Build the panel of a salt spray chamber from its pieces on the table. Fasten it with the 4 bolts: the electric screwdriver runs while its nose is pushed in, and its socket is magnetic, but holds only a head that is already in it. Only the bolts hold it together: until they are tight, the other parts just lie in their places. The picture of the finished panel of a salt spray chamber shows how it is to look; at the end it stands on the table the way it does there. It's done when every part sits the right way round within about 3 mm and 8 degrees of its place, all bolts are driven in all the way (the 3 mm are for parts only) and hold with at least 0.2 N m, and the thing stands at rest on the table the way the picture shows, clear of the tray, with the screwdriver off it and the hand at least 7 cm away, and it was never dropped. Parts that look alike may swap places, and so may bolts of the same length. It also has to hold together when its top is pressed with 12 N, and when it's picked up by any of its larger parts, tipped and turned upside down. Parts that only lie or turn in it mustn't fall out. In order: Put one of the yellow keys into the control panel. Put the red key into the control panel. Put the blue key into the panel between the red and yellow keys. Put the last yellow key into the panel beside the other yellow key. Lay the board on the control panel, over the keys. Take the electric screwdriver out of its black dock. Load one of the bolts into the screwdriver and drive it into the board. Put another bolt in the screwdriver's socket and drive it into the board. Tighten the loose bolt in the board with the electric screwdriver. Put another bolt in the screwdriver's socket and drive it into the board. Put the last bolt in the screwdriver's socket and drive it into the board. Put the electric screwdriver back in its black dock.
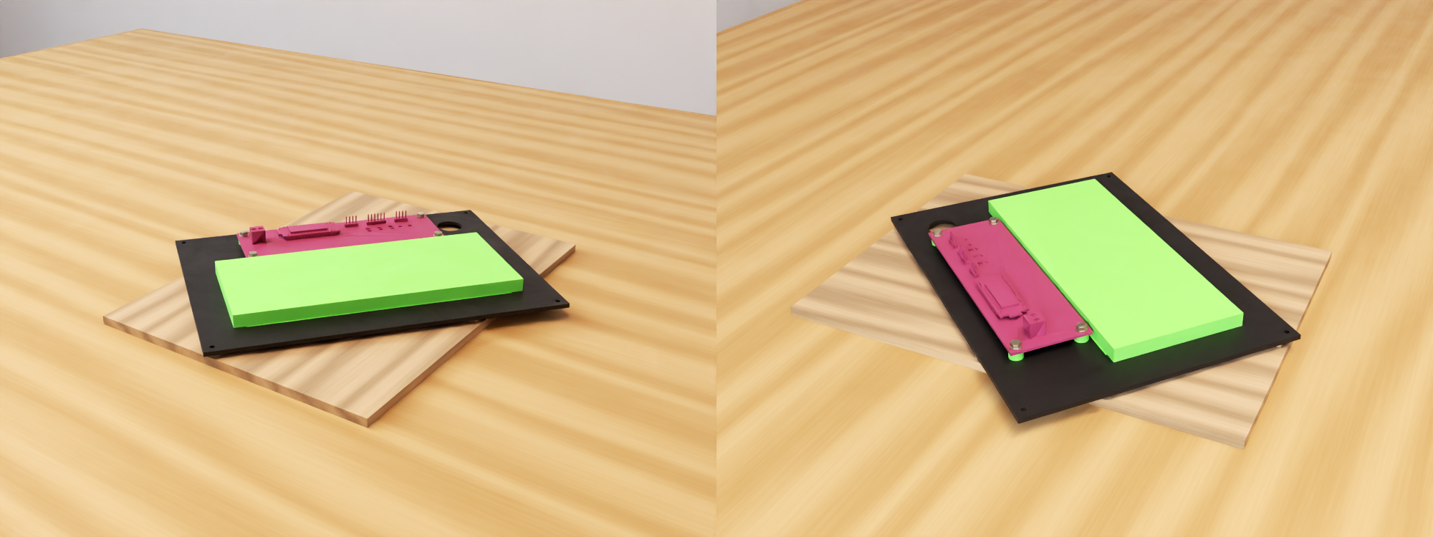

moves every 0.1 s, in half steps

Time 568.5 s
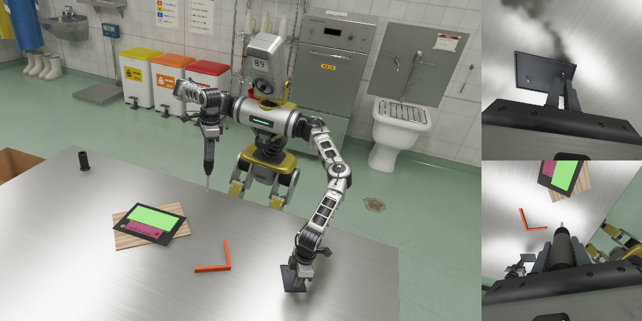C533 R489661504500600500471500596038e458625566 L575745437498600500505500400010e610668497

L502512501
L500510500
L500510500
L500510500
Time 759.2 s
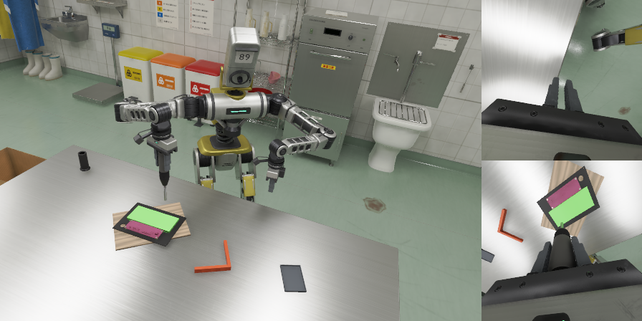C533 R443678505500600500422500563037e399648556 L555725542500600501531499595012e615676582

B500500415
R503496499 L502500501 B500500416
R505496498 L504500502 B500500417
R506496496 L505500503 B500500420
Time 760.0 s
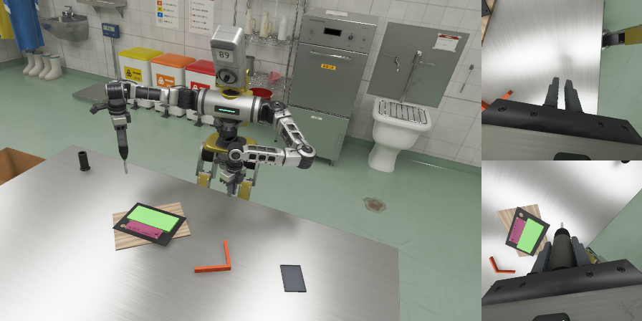C533 R395678546500600500458500591037e378648611 L511725530500600500570500572012e583676538

R511496487500496500500 L513500502500496500500 B500500438
R512496486500496500500 L515500501500496500500 B500500443
R513496482500496500500 L516500499500496500500 B500500448
R513496479500496500500 L516500499500496500500 B500500453
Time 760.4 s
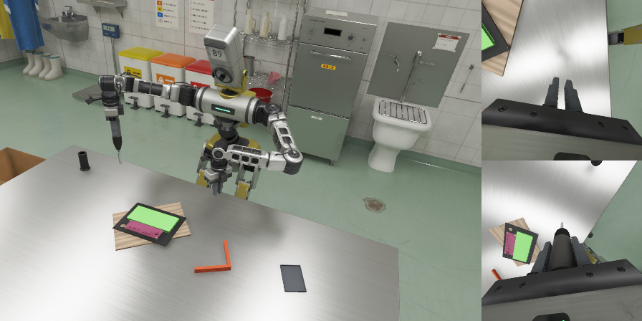C533 R384678563501600500472500596037e377647630 L496725530500600500579500561012e568676527

R513496479500494500500 L516500499500496500500 B500500459
R513496479500494500500 L519500498500494500500 B500500465
R512498477500494500500 L519500498500494500500 B500500472
R513498475500494500500 L520500496500494500500 B500500478
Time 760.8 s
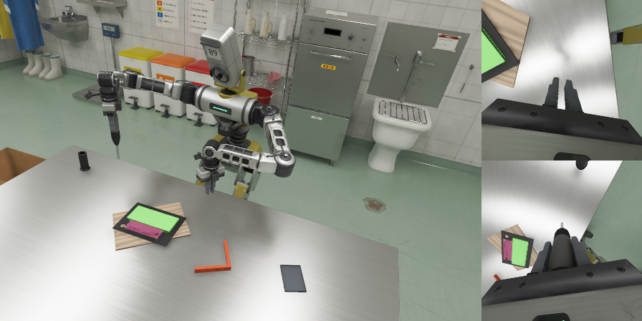C533 R379678572501600500479500598037e378646640 L489725531500600500583500555012e561675521

R513498473500496500500 L521500497500494500500 B500500484
R513496473500496500500 L521500497500494500500 B500500490
R513496475500494500500 L520500496500494500500
R512496477500494500500e505490480 L520500496
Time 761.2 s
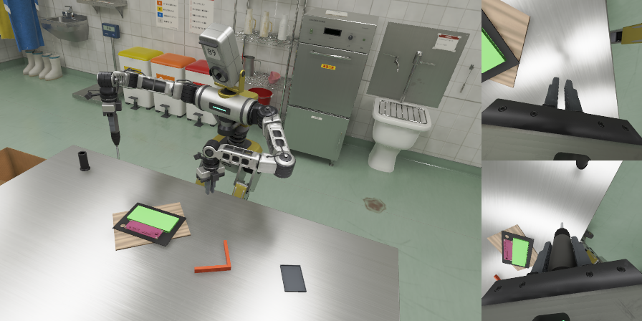C533 R380678570501600500478500598037e379645639 L490725531500600500583500556012e562675520

R509496482500496500500 L516500499500496500500
R507496490 L509500500
R503496495
R501498498
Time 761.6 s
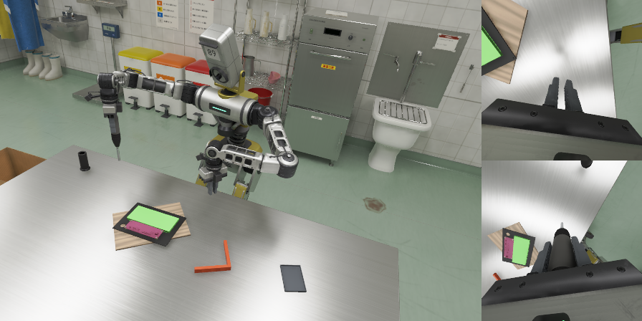C533 R381678567501600500476500597037e380644636 L493725531500600500582500558012e564675520

hold
hold
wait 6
R497496501
R489496504
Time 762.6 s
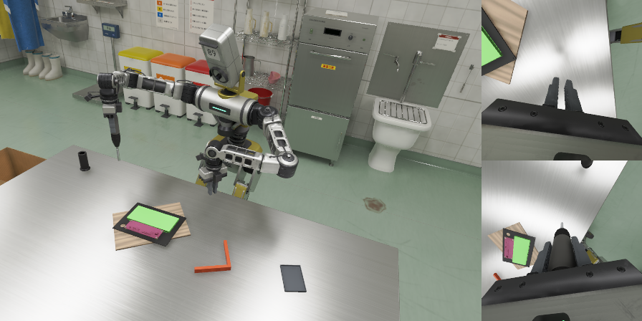C533 R381678567501600500476500597037e380644636 L493725531500600500582500558012e564675520

R477498511
R459496520
R441494529
R425488534
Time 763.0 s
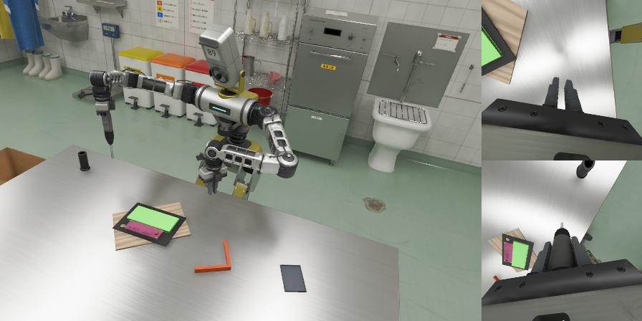C533 R370677572501600500476500597037e379645639 L493725531500600500582500558012e564675520

R414486537
R411488540
R414490542
R412492541
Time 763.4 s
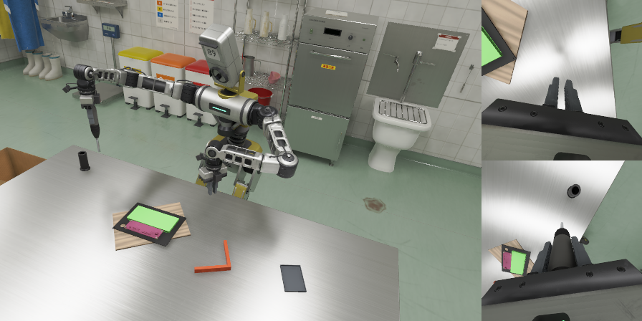C533 R352675581501600500476500597037e379646642 L493725531500600500582500558012e564675520

R411496540
R408506541
R413516539
R428530531
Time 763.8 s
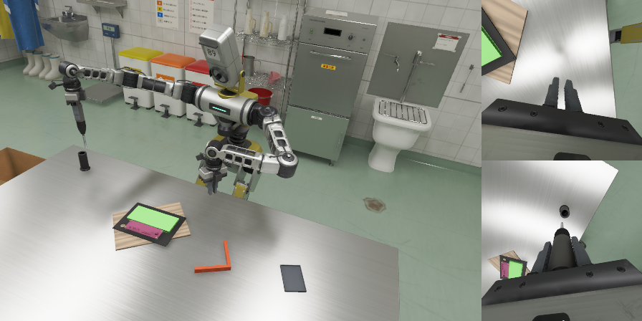C533 R333678589501600500476500597037e379645640 L493725531500600500582500558012e564675520

R450534520
R473528509501500503500
R492518503
hold
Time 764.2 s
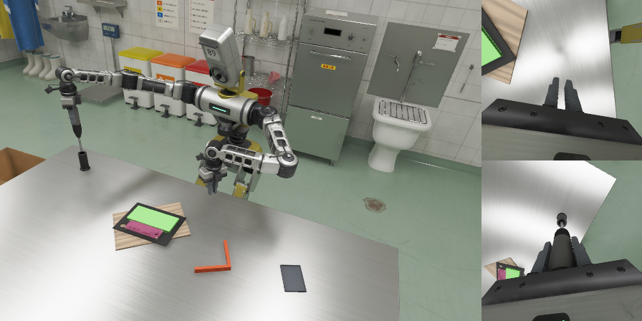C533 R328684591500600500476500597037e379647639 L493725531500600500582500558012e564675520

hold
R501496498
hold
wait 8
R502498501
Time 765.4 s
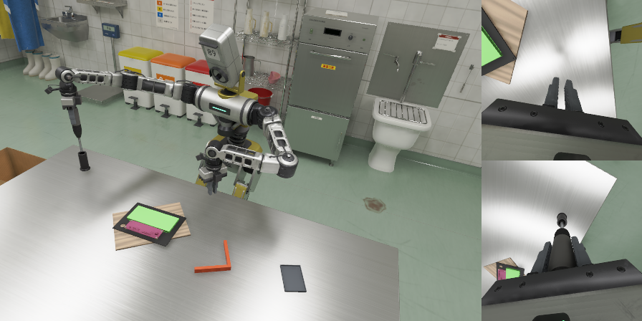C533 R328684591500600500476500597037e379647639 L493725531500600500582500558012e564675520

R502504501
R502512501
R500520500
R503526499
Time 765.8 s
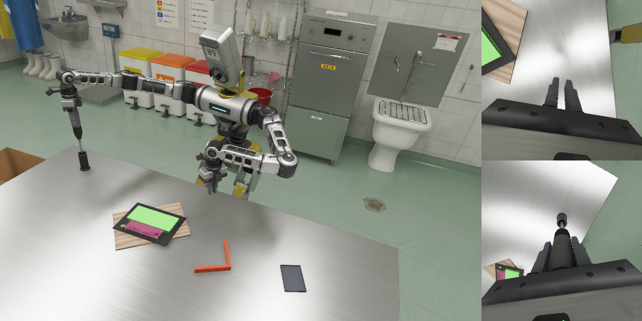C533 R328687591500600500476500597037e378649640 L493725531500600500582500558012e564675520

R502538501
R501548503
R501556503
R498556499
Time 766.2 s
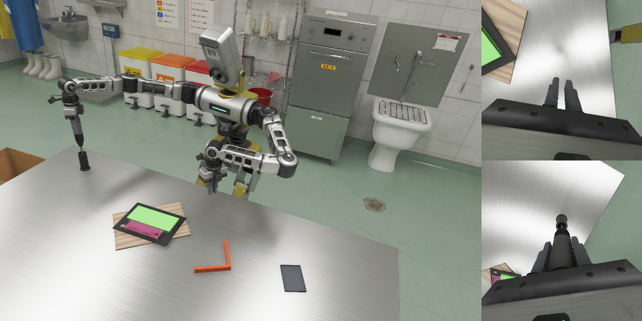C533 R328698591500600500476500597037e378653643 L493725531500600500582500558012e564675520

R498546499e498510504
R500532500
R500522500
R500518500
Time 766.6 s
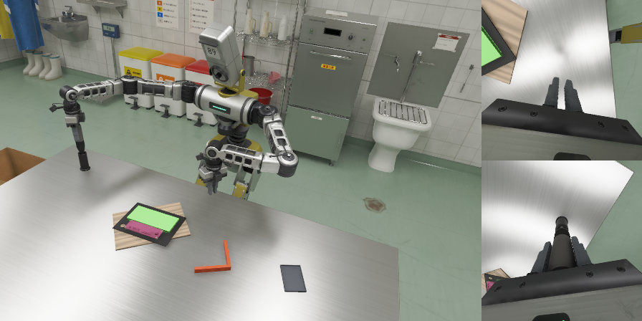C533 R328706591500600500476500597037e377655643 L493725531500600500582500558012e564674520

R503514499
R504512500
R502506501
hold
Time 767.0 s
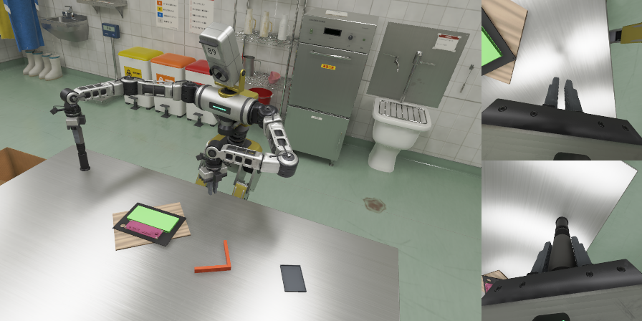C533 R328708591500600500476500597037e377656644 L493725531500600500582500558012e564674520

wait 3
R502506501500500500514
R502506501500500500505
hold
hold
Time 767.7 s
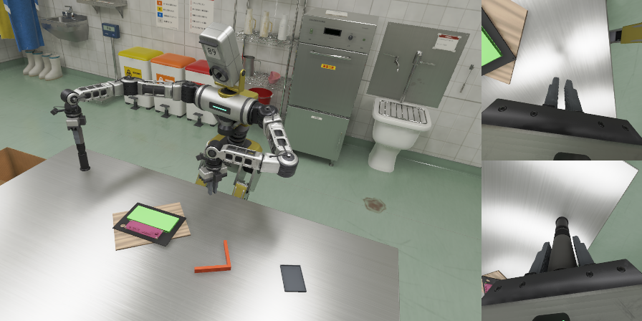C533 R328709591500600500476500597042e377657644 L493725531500600500582500558012e564675520

R499500502500500500512
hold
R500500500500500500503
hold
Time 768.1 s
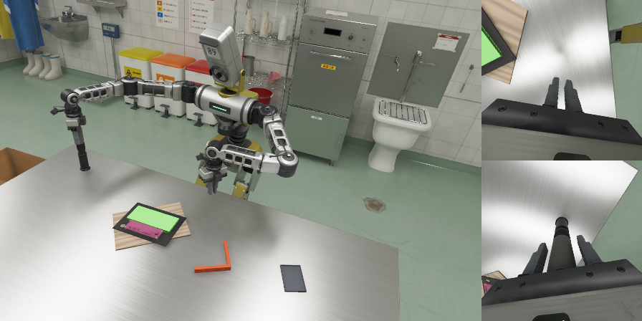C533 R328709591500600500476500597058e377657644 L493725531500600500582500558012e564675520

hold
R500494500
R499486502
R497468501
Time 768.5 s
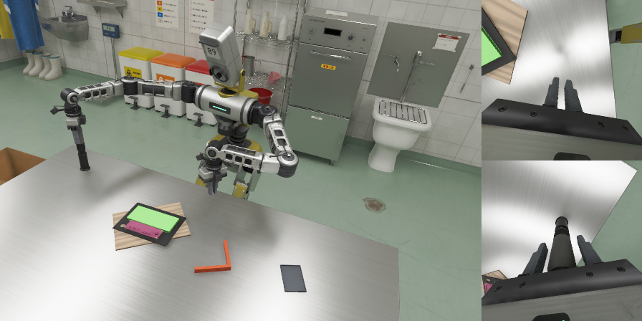C533 R328708591500600500476500597058e377656644 L493725531500600500582500558012e564675520

R498452499
R500438500
R503430504
R503430504
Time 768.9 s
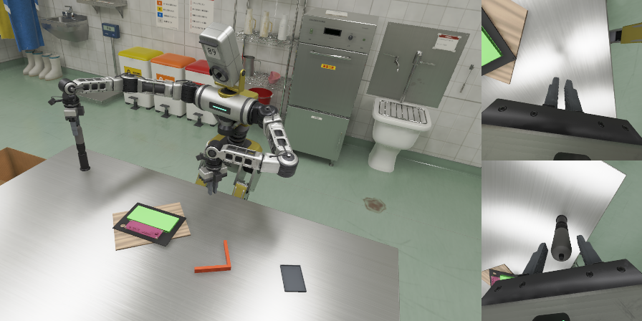C533 R328696592500600500476500597058e378652643 L493725531500600500582500558012e564675520

R502438501
R500454500
R500470500
R500484500
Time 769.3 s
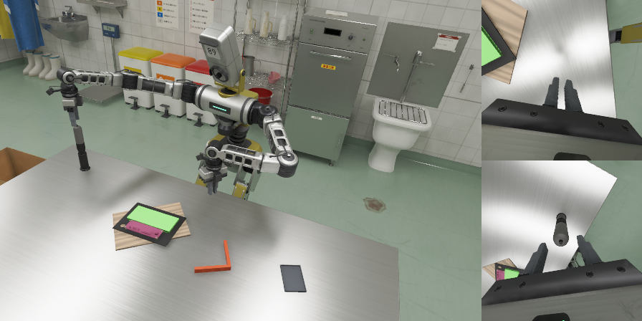C533 R328685592500600500476500597058e378648641 L493725531500600500582500558012e564675520

hold
hold
hold
hold
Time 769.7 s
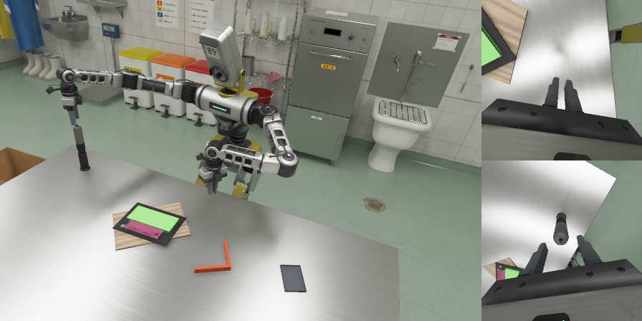C533 R328684592500600500476500597058e378648641 L493725531500600500582500558012e564675520

hold
hold
hold
hold
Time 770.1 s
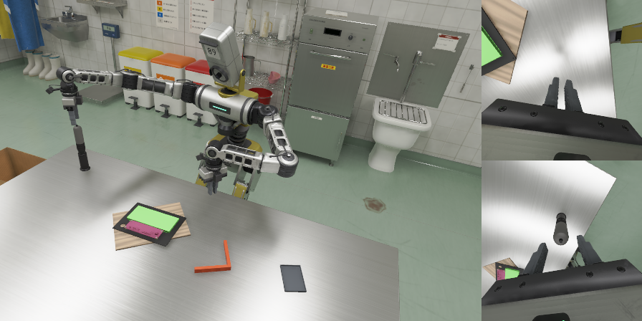C533 R328684592500600500476500597058e378648641 L493725531500600500582500558012e564675520

done
